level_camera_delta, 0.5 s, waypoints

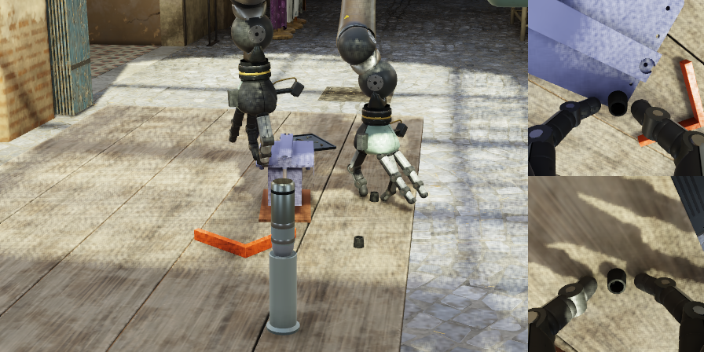R 223 548 1690, 0 100 0, 75 0 -66, 34, tips 0 -27 145, 23 102 129, 0 25 146, -23 103 129. L -11 437 1578, 5 100 2, 32 0 -95, 27, tips 0 23 145, 23 -103 129, 0 -22 147, -23 -103 129. Camera 568, 0 29 96, 100 1 0

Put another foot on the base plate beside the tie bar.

R500500500500500500478t500510499i500499501m500489500r500499501 L500500500500500500499t500500500i500500500m500500500r500500500
